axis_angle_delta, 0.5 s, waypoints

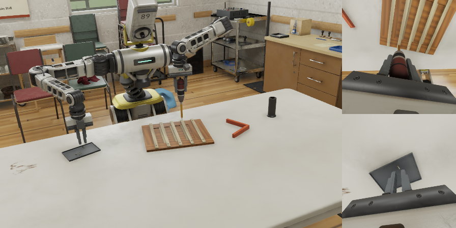R 330 -397 44, 0 -1 -100, -2 100 -1, 13. L 307 113 192, 1 0 -100, -26 -97 0, 36. Base. Camera 1744 -518 734, -85 34 -39, 39 92 -5

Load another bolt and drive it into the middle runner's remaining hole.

right position: 0.0 -0.1 -2.1; rotation: 0.33 -0.09 -0.94 1.4
left position: 0.3 0.0 -0.6; gripper: 0.0
base: 0.0 0.0 0.0
